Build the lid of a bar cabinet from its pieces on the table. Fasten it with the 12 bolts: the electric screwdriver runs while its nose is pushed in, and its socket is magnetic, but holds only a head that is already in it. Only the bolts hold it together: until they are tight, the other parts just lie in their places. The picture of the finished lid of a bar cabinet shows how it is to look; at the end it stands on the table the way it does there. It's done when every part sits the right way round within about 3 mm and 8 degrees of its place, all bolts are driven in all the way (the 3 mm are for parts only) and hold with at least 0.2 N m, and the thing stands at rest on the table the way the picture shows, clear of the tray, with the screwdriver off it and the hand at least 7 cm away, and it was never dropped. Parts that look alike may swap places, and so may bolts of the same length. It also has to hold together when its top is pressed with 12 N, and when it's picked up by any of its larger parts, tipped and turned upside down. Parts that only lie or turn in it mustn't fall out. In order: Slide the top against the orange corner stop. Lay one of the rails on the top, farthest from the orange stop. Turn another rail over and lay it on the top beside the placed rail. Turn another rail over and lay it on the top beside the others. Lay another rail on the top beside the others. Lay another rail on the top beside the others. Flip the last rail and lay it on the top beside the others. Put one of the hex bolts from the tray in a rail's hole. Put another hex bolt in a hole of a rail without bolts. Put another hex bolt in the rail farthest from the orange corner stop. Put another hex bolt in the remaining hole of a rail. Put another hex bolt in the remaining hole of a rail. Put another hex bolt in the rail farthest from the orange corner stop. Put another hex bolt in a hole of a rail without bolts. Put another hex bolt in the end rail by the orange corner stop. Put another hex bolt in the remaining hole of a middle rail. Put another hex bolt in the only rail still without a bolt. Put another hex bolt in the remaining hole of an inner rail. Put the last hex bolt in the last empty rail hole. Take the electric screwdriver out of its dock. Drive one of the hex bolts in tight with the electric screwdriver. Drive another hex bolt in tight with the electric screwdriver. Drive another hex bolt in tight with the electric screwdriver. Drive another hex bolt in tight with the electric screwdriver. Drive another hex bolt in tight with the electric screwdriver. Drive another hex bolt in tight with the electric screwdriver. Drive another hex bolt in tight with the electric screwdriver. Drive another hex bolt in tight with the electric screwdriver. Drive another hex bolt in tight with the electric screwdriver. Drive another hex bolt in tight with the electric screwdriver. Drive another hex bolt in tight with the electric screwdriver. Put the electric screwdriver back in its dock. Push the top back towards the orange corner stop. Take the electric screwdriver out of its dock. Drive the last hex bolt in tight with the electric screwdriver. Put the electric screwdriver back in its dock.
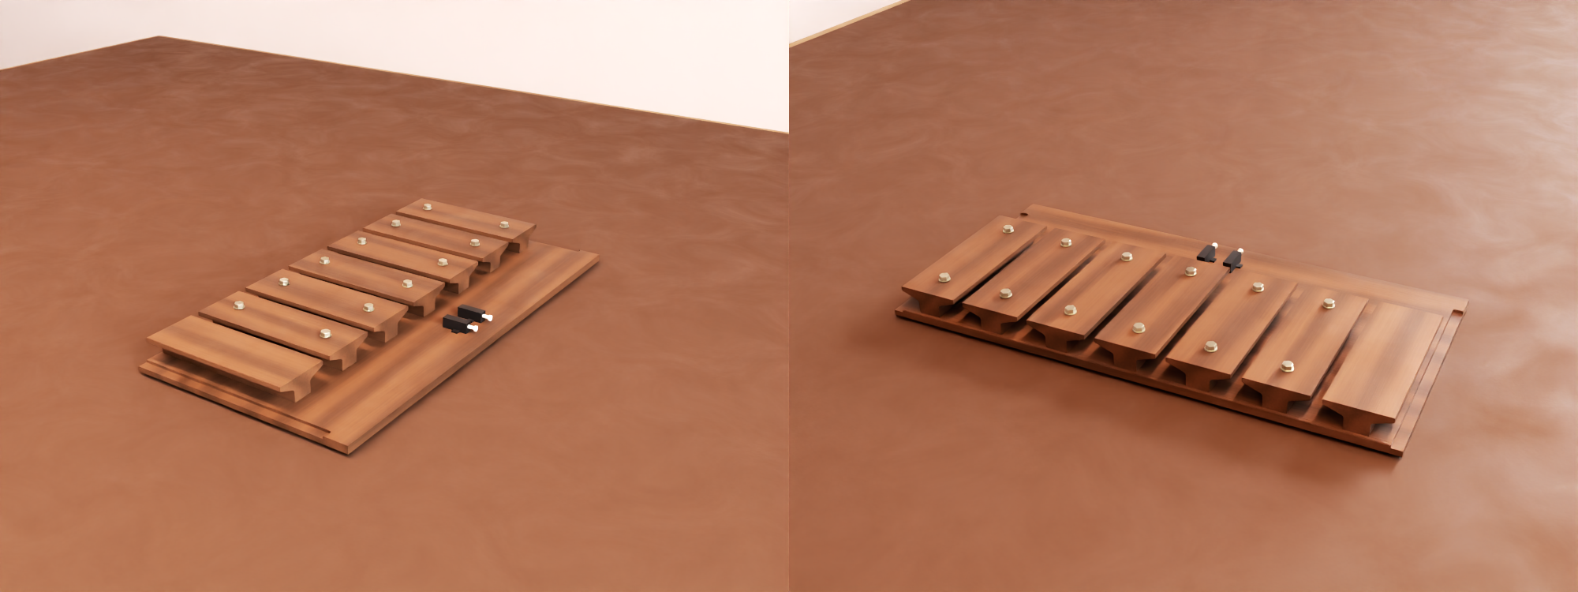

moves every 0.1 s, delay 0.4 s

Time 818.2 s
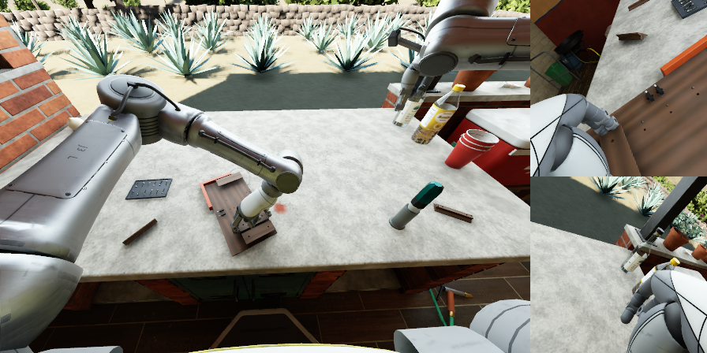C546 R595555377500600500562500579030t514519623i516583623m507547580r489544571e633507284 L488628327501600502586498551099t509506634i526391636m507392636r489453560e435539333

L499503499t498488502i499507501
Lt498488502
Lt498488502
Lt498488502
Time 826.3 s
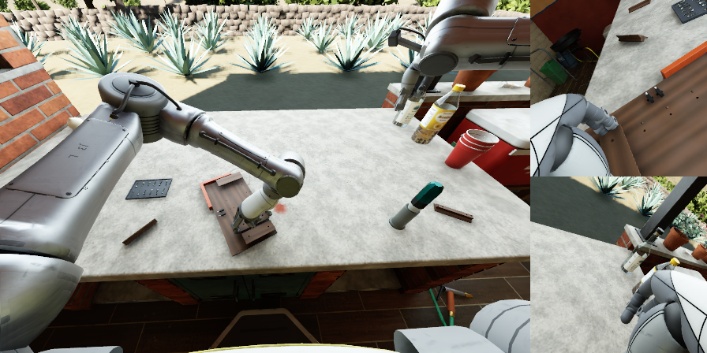C546 R595555377500600500562500579030t514519623i516583623m507547580r489544571e633507284 L488628327500600508586496551098t509506634i526392635m506392637r489453560e436538333

Lt497487502
Lt497488502i500506502
Lt497488502
Lt497488502
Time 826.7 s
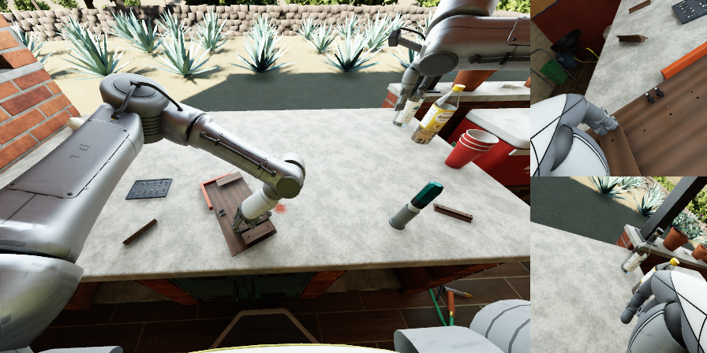C546 R595555377500600500562500579030t514519623i516583623m507547580r489544571e633507284 L488628327499600508586497551098t509506634i526392636m507392636r489453560e436538333

Lt497488501i499507501
Lt497488501
Lt497488501
Lt497488502
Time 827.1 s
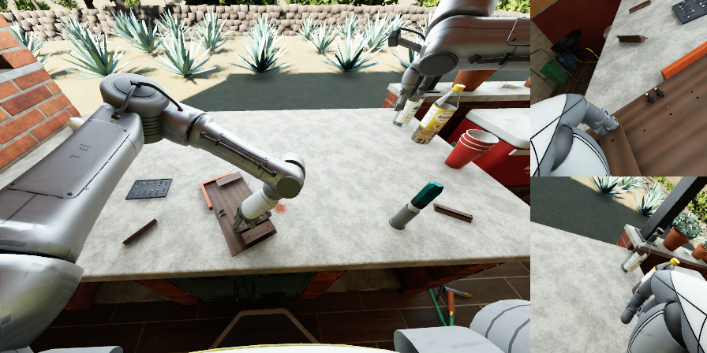C546 R595555377500600500562500579030t514519623i516583623m507547580r489544571e633507284 L488628327499600508586497551099t509506634i526391636m507392636r489453560e436538333

Lt497488502
Lt497487502
Lt497487502
Lt497488502
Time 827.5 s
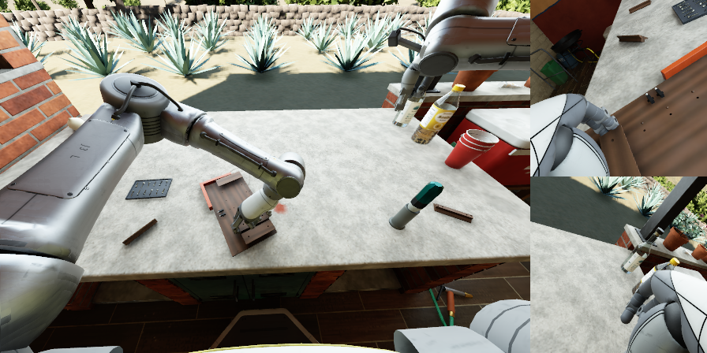C546 R595555377500600500562500579030t514519623i516583623m507547580r489544571e633507284 L488628327499600508586497551098t509506634i526392636m507392636r489453560e436538333

Lt497488502
Lt497488502
Lt497488502
Lt497488502
Lt497488502
L499501499t499494501i499502501m500502500
Lt500500499i500499500m500500501
L498500499t500501500m500499500
L497500498m500499500
L498499498500500501500t500500501i500499500m500498500
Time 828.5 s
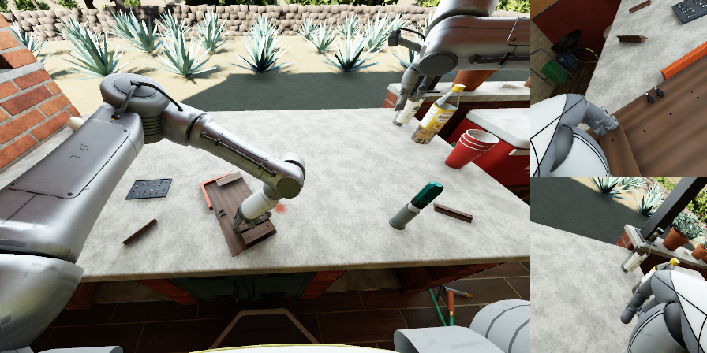C546 R595555377500600500562500579030t514519623i516583623m507547580r489544571e633507284 L488628327499600508586497551098t509506634i526392636m507392636r489453560e436538333

L499498499499500504500t500500501i500498500
L500496499497500506500
L501496499496500506500
L502497500497500505500
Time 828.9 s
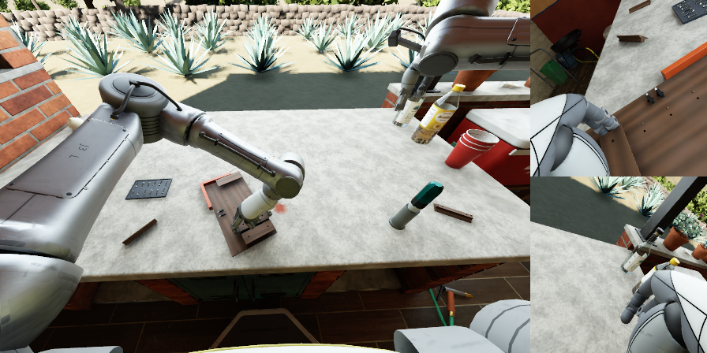C546 R595555377500600500562500579030t514519623i516583623m507547580r489544571e633507284 L487628327499600508586497551102t509509633i526391635m507392636r489453560e436538333

L502497501
L502496501500500501500i500499500m500499500r500501503e507497500
L501494500t500501500r500502504
L501491499r500502505
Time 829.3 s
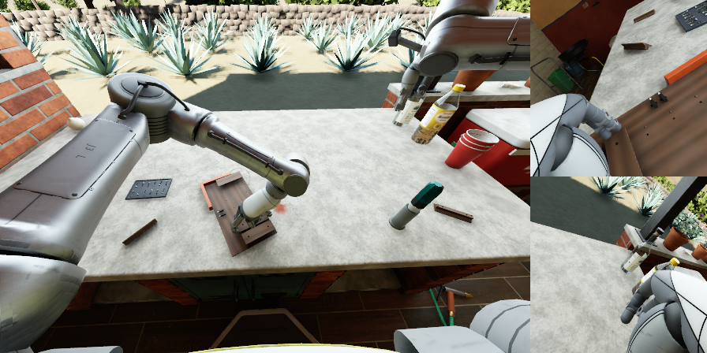C546 R595555377500600500562500579030t514519623i516583623m507547580r489544571e633507284 L487627326493600504586504551104t509509633i526389635m507390636r489453560e440538333

L500488499m500498499r500501505
L499486500i499498499r500501505
L499486500r500501504
L499491499r500500503
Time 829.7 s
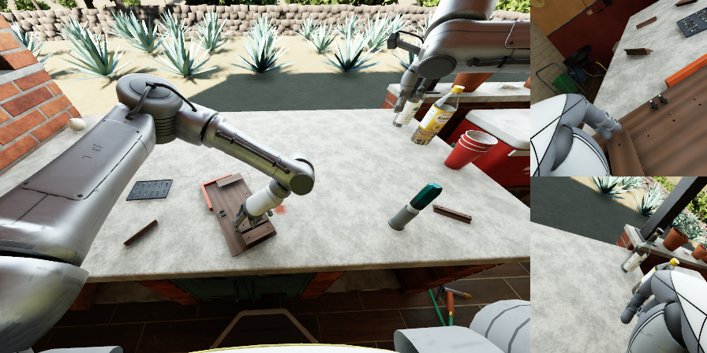C546 R595557377500600500562500579030t514519623i516583623m507547580r489544571e633507284 L488627327489599502586508551104t509509633i526389635m507389636r489455563e443538333

L499496499r500500502
hold
hold
hold
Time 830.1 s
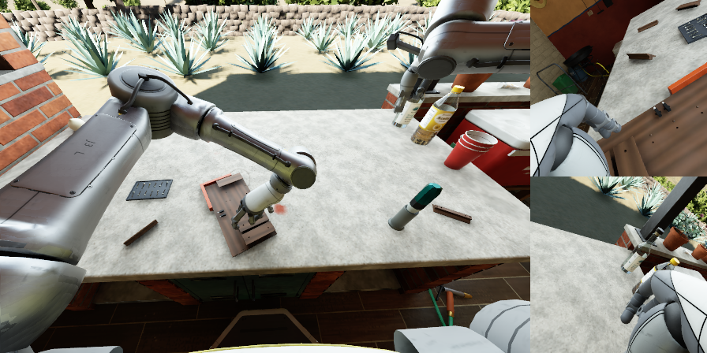C546 R595557377500600500562500579030t514519623i516583623m507547580r489544571e633507284 L489621327489599503586508551104t509510633i525391636m507388636r489457569e442534332

hold
hold
hold
hold
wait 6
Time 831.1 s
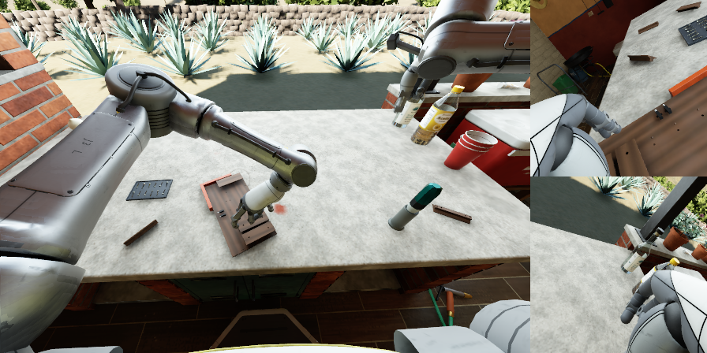C546 R595557377500600500562500579030t514519623i516583623m507547580r489544571e633507284 L488621327489599503586508551104t509510633i525392636m507387636r489457571e442534332

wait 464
L499498499
L498495500499501499500
L497493500498501497500
L497492500498502495500
L496496499498502495500
L497506498498502497500
L498514499498501498500e500510501
L499514499
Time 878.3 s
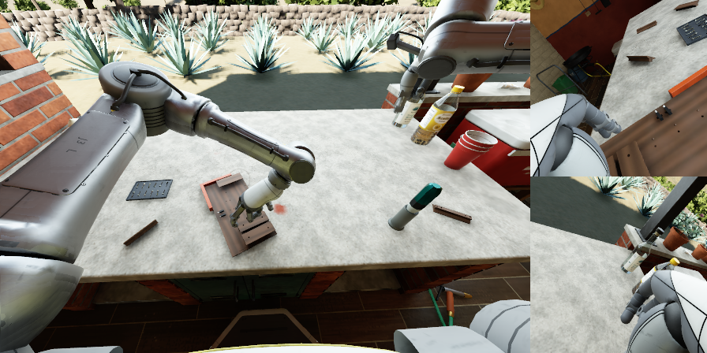C546 R595557377500600500562500579030t514519623i516583623m507547580r489544571e633507284 L488619327492600501587506549104t509510633i525392636m507387636r489457571e440533332

L500509499
L499504499
hold
hold
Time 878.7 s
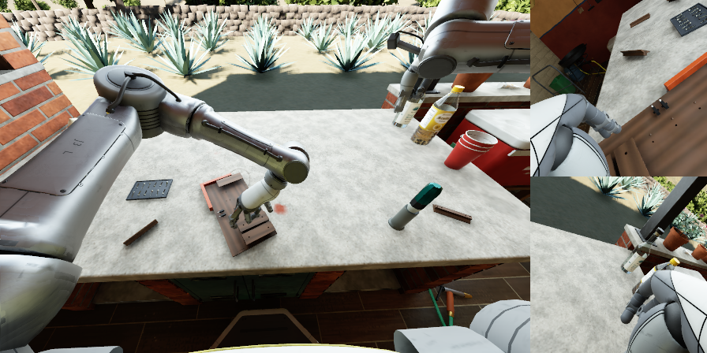C546 R595556377500600500562500579030t514519623i516583623m507547580r489544571e634507284 L488621327496600498588504547104t509510633i525392636m507387636r489457571e437535332

hold
hold
Lt500502499i501493497m500499499
Lt499510496i500483493m500492496r500499508
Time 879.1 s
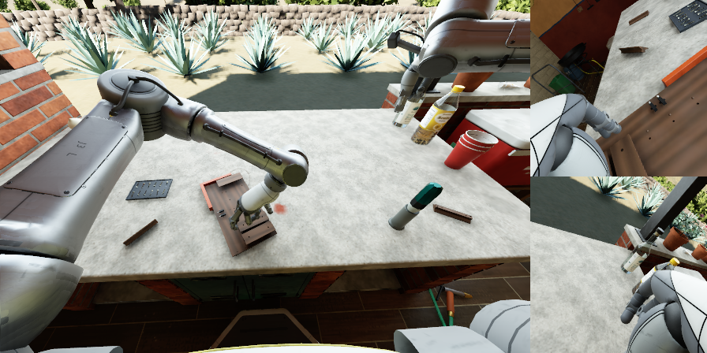C546 R595556377500600500562500579030t514519623i516583623m507547580r489544571e633507284 L488624327497600498588504547104t509510633i525392636m507387636r489457571e437536333

Lt498520490i500473484m500482489r498485534
Lt498523486i500472478m500477483r497442548
Lt498518486i500483483m500480482r497408526
Li500491490m500488489r501427503
Lm500494494r503465490
Lt498520488r502486491
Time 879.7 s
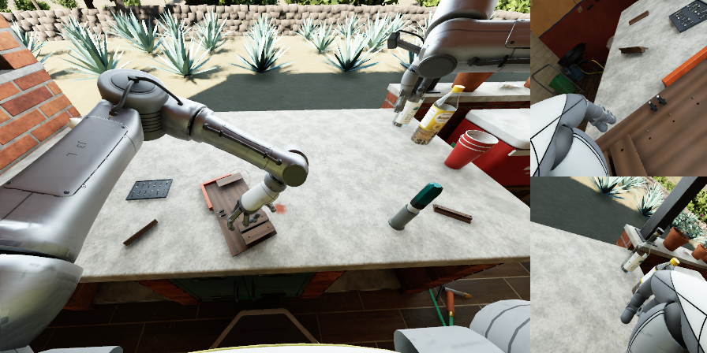C546 R595556377500600500562500579030t514519623i516583623m507547580r489544571e633507284 L487624327497600498588504547104t507525626i525371626m507374627r488449598e437536333

hold
Lt499514489i500500501
Lt500498501i500505507m500503504r500504503
Lt501488510i500515515m500511512r499536514
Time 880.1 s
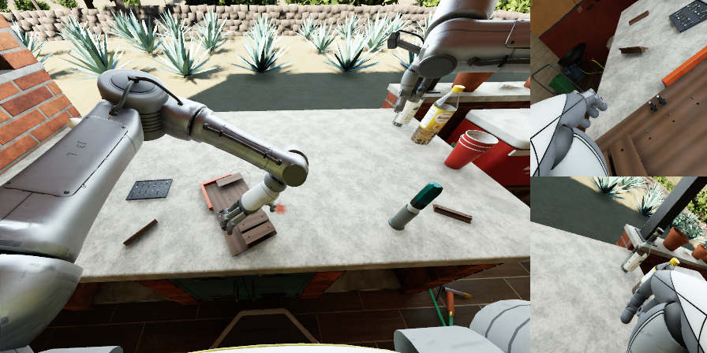C546 R595556377500600500562500579030t514519623i516583623m507547580r489544571e633507284 L487623327497600498588504547104t508517626i525358612m507358613r488365614e437536333

Lt502478515i501522518m500516516r499580499
Lt502479512i501521514m500524517r500584468
Lt502485507i500513507r502553452
Li500509504m500513506
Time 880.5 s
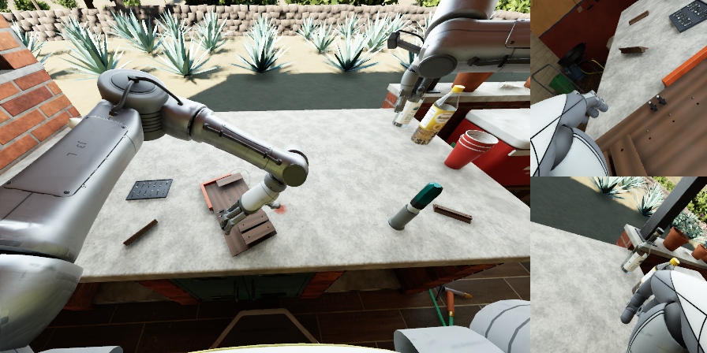C546 R595556377500600500562500579030t514519623i516583623m507547580r489544571e633507284 L488624327497600498588504547104t506536618i525360617m507359615r488362611e437536333

Lm500505502
Li500503501r501501496
hold
hold
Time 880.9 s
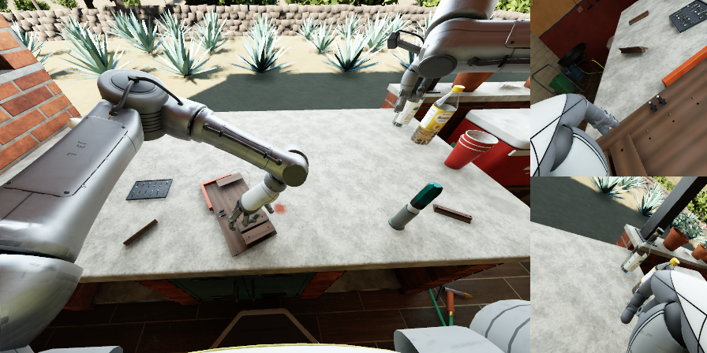C546 R595556377500600500562500579030t514519623i516583623m507547580r489544571e633507284 L488624327497600498588504547104t509512632i526384633m507384634r488455579e437536333

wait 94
L500502499
L500505499501501500500
L499510499
L499512499
L499509499
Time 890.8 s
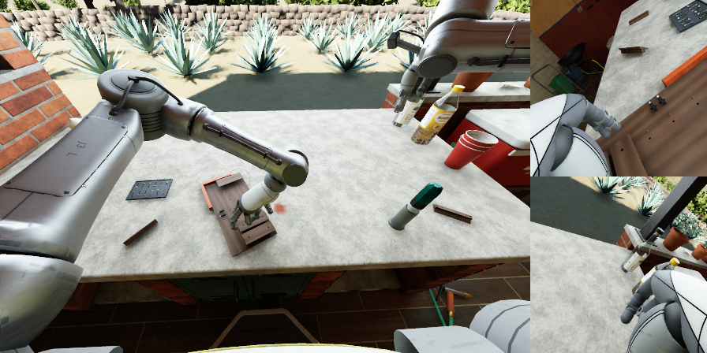C546 R595556377500600500562500579030t514519623i516583623m507547580r489544571e633507284 L487624327497600498588504547104t509510633i526388635m507387635r490457572e437536333

L500504499
L500502499
L499502499
hold
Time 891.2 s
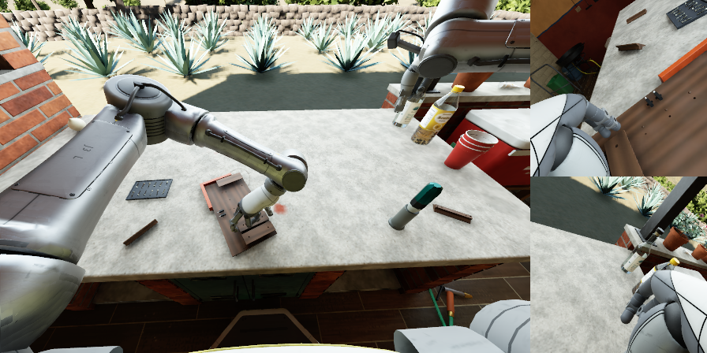C546 R595556377500600500562500579030t514519623i516583623m507547580r489544571e633507284 L488628327496600499588504547104t509510633i526388635m507387635r490457572e438539333

hold
hold
Lt501496501i500503501m500502501
Lt501494501i500506501m500506501
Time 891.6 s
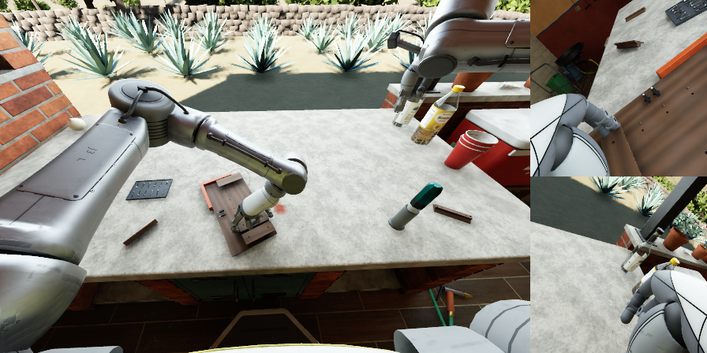C546 R595556377500600500562500579030t514519623i516583623m507547580r489544571e633507284 L488629327497600499588504546104t509510633i526388635m507387635r490457572e438540333

Lm500505500
Lt500499500i499500500m500504499
Lt500494502i500501501m500501500r500500499
Lt500488503i500505502m500503501r500500497
Lt500483503i500508502m500505501r500500497
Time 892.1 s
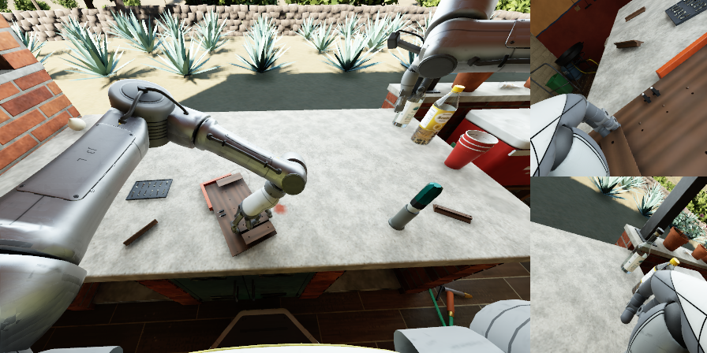C546 R595556377500600500562500579030t514519623i516583623m507547580r489544571e633507284 L488629327497600499588504546104t509508633i526389635m507388636r490457572e438540333

Lt500485502r500500497
Lt500485502r500500497
L499498499t500486502m500506501r500500497
L499495499t500486502i499508502r500500497
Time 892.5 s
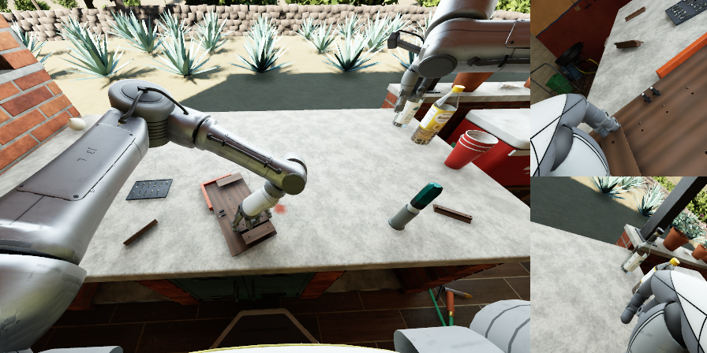C546 R595556377500600500562500579030t514519623i516583623m507547580r489544571e633507284 L488629327497600499588503546100t509507634i526390636m507391635r490457571e438540333

L499492499t500486502r500500497
L500489499t500486502r500499497
L500488499t500486502r500499497
L499489499t500486502
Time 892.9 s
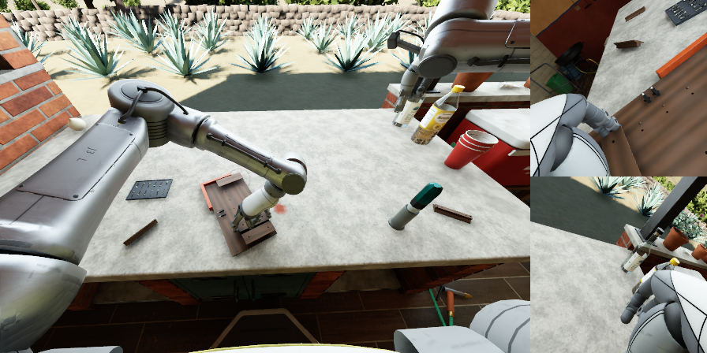C546 R595556377500600500562500579030t514519623i516583623m507547580r489544571e633507284 L488629327497600499588503546098t509505634i526391636m507391636r490457566e438540333

L499493499t500486502r499499498
Lt500486502
Lt500486502r500498499
Lt500487502
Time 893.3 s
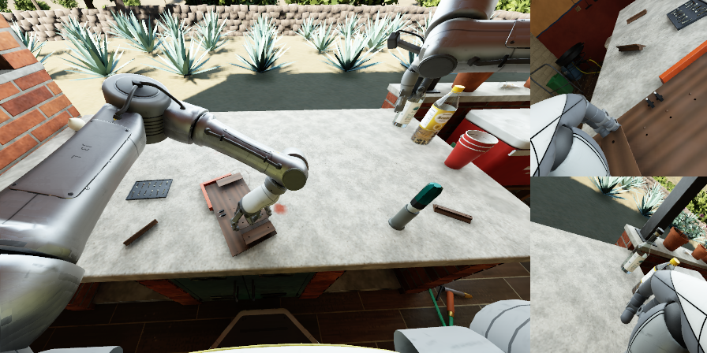C546 R595556377500600500562500579030t514519623i516583623m507547580r489544571e633507284 L488625327497600499588503547098t509505634i526390636m507391636r490456562e437538333

Lt500487502r500499500
Lt500487502
Lt500486502
Lt500486502
Lt500487502
Lt500487502
Lt500487502
Lt500487502
Lt500487502
Lt500487502
Lt500487502
Lt500487502
Lt500487502
Lt500487502
Lt500487502
Lt500487502
Lt500487502
Lt500487502
Lt500487502
Lt500487502
Lt500487502
Lt500487502
Lt500487502
Lt500487502
Lt500487502
Lt500487502
Lt500487502m500507500
Lt500487502
Lt500487502
Lt500487502
Lt500487502
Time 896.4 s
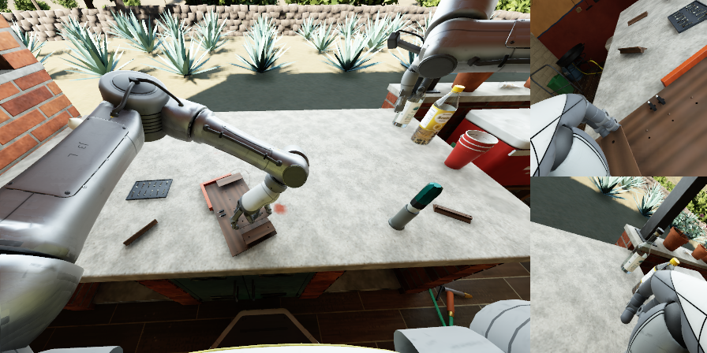C546 R595556377500600500562500579030t514519623i516583623m507547580r489544571e633507284 L488624327497600499588504546098t509505634i526391636m507391636r489453560e437537333

Lt500487502
Lt500487502
Lt500487502
Lt500486502
Lt500486502
Lt500486502
Lt500486502
Lt500487502
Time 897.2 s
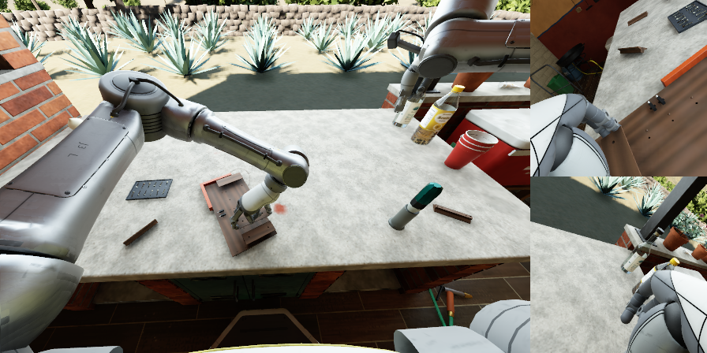C546 R595556377500600500562500579030t514519623i516583623m507547580r489544571e633507284 L488624327497600499588504546098t509505634i526391636m507392636r489453560e437537333

Lt500487502
Lt500487502
Lt500486502
Lt500487502
Lt500487502
Lt500487502
Lt500487502
Lt500487502
L499496499t500487502
L499493499t500487502
L499496499500499499500t500487502
L499502499500498499500t500487502
L499507499501498499500t500487502e500503500
L499509498t500487502
L499505498500499499500t500487502
L499501499t500487502
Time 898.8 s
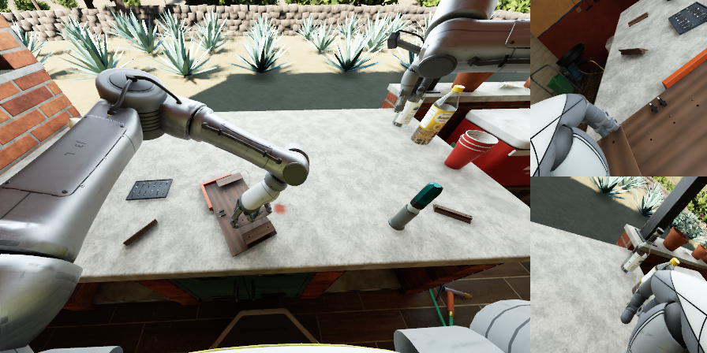C546 R595556377500600500562500579030t514519623i516583623m507547580r489544571e633507284 L488622327497600499588503547098t509505634i526391636m507392636r489453560e437536332

Lt500487502
Lt500487502
Lt500487502
Lt500487502
